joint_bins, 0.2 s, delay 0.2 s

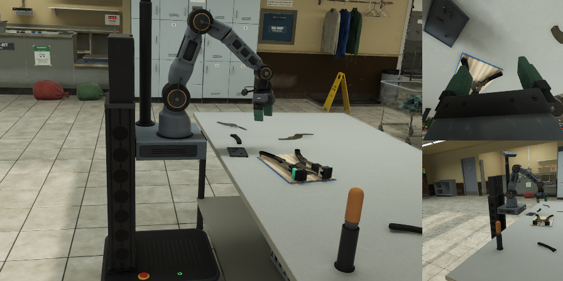R joints 1 10 121 0 44 -140, 441 -10 154, 9 -1 -100, 65 76 5, 90. Torso joints 430. Base. Camera -130 -1702 567, 19 94 -29, 98 -18 5

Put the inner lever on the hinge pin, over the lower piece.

119 128 130 127 126 138 173 128 128 128 128
